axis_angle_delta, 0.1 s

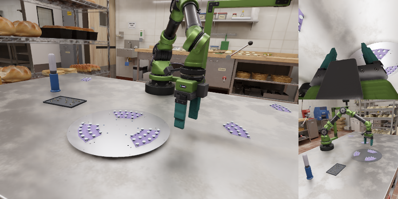R 438 241 53, 0 0 -100, 97 -26 0, 80. Camera 933 319 263, -88 -36 -30, -39 92 5

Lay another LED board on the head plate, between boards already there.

position: -2.0 2.5 0.3; rotation: 0.00 0.00 1.00 22.5
